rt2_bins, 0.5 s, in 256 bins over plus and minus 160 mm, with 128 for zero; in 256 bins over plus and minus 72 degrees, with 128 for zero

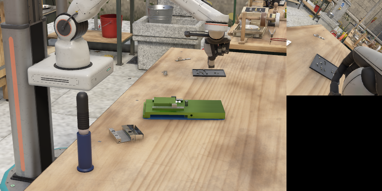R 655 119 835, 0 21 -98, -15 97 21, 0, tips 25 57 154, 27 74 156, 9 64 89, -14 61 79, -31 59 72. Base. Camera 960 -1852 1415, -28 90 -34, 96 30 0

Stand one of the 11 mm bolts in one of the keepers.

0 127 102 133 132 134 92 255 128 128 128 128 128 128 128 128 128 128 128 128 128 128 128 128 128 128
